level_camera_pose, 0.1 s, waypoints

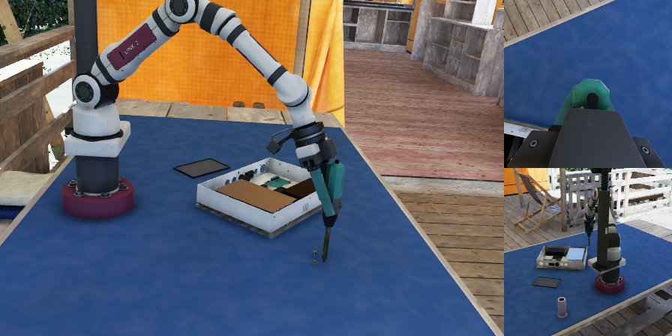R 197 426 944, 40 89 -23, -49 -1 -87, 34. Camera 557, 3 35 94, 100 -8 0
R549606486540589477451499413034

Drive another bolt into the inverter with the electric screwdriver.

R549606486540589477451499413000
